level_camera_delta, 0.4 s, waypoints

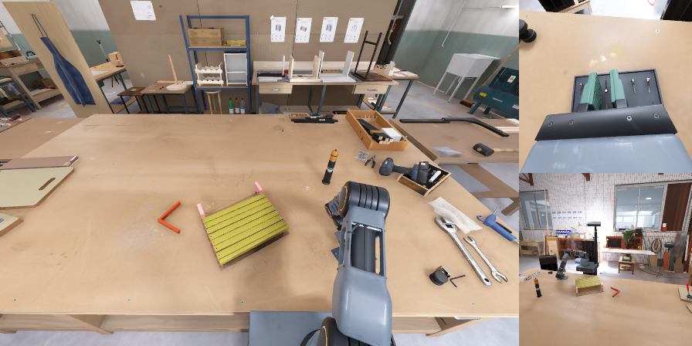R 393 713 358, 36 44 -82, -91 0 -40, 17. Base. Camera 1507, 0 65 76, 100 0 0

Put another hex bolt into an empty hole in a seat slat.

R503505500500500500496 B500500500
